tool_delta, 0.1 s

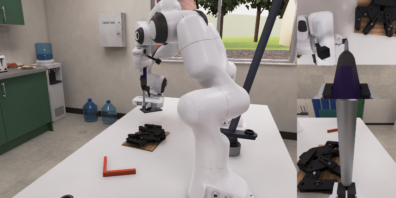R -27 421 1360, -34 17 -93, -94 0 34, 2. L -32 208 1350, 0 100 0, -34 0 -94, 34. Camera 545, 0 26 96, 100 1 0

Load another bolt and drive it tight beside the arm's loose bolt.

R501500500500500500515 L500500496500499500490
